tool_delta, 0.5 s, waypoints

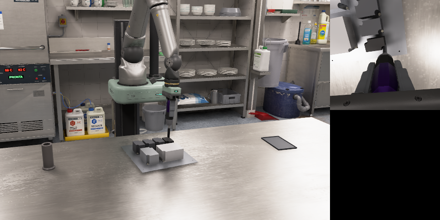R 29 443 1428, -4 99 -10, -34 8 94, 31. Base. Camera 595, 0 29 96, 100 -2 0

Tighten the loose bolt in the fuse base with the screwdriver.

R504495502497496500469
